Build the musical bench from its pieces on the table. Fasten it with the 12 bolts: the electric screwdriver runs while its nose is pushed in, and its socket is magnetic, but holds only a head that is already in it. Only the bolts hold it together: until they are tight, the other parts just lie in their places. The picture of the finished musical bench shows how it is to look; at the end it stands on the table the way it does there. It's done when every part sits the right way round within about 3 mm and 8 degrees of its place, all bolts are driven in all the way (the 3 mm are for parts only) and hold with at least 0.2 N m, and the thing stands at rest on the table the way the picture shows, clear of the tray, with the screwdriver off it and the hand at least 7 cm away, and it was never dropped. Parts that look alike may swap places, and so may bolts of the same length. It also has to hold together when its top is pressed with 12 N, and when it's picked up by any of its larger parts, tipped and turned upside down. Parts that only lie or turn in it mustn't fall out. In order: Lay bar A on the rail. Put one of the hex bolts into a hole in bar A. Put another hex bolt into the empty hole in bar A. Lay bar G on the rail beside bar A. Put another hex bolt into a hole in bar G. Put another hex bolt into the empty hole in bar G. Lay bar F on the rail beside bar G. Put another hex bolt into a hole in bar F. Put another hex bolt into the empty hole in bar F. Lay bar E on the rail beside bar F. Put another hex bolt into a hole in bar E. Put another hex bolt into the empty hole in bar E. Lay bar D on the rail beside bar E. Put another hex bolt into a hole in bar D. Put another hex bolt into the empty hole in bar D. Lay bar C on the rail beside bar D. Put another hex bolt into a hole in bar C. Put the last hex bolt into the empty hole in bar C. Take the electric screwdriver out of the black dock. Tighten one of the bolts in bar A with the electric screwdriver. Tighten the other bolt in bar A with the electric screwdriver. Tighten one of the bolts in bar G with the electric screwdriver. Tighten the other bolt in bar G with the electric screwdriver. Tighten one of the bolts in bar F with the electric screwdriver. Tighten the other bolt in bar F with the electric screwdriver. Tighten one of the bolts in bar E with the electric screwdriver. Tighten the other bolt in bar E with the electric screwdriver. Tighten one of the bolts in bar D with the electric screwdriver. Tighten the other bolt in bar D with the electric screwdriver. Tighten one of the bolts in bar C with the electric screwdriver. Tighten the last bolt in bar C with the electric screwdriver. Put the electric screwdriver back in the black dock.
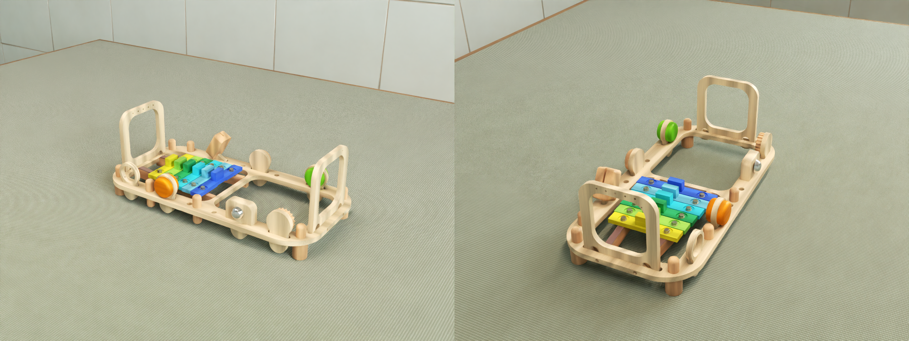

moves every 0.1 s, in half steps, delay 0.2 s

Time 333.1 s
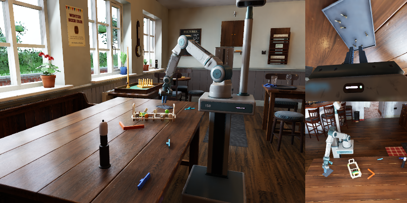C510 R526599757487594531407499464014e562468698

R502506494530504512500
R501504496536504512500e383558371
R501502496538504513500
R501502496536504512500
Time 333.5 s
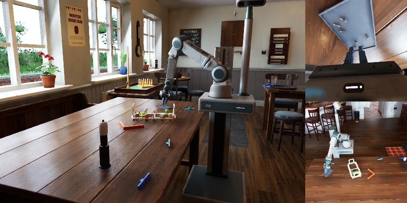C510 R527600756482586547406499466014e543475679

R503502499534504511500e431594396
R503504499529502509500
R501504498523502507500
R502502501515502506500
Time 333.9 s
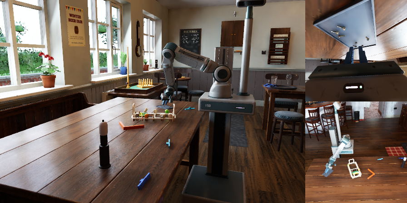C510 R527600756477570567405499468014e529493658

R503504499509502504500
R503506499
R501510498
R498508499
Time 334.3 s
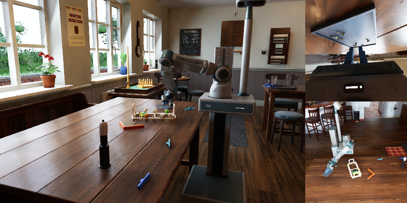C510 R527601756475563574405499469014e526500653

R498508499
R501508498
R501508498
R500506500
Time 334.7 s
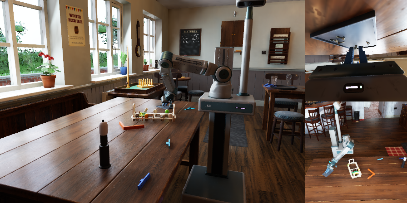C510 R527603755475563574405499469014e525502652

R499504502
hold
R500504500
R500504500498500499496
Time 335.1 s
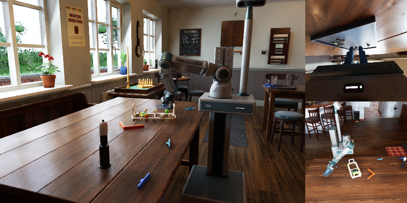C510 R527603756475562574405499469014e525502652

hold
R500504500500500500497
hold
R500504500498498499497
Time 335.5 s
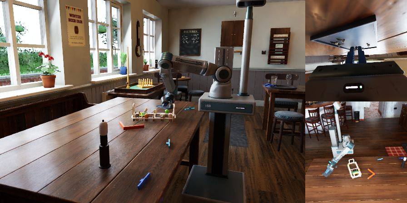C510 R527603756475562574405499469006e525503652

hold
R500504500498500499500
hold
hold
